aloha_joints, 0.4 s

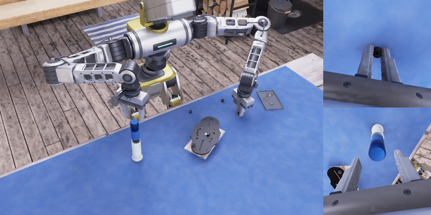R joints 118 67 -101 119 -73 98 107, 361 -277 1013, 0 0 -100, -82 -57 0, 58. L joints 94 65 -122 116 78 -64 140, 362 291 773, 0 0 -100, 100 -5 0, 15. Torso joints 363. Base. Camera 1171 -601 1854, -65 36 -68, 48 88 0
[1.634, 1.128, -2.134, 2.017, 1.363, -1.110, 2.451, 0.14, 2.059, 1.175, -1.759, 2.074, -1.280, 1.709, 1.866, 0.53, 0.363, 0.000, 0.000, 0.000]

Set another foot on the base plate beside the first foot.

[1.673, 1.141, -2.106, 2.048, 1.398, -1.165, 2.452, 0.00, 2.058, 1.176, -1.759, 2.074, -1.280, 1.709, 1.865, 0.53, 0.363, 0.000, 0.000, 0.000]
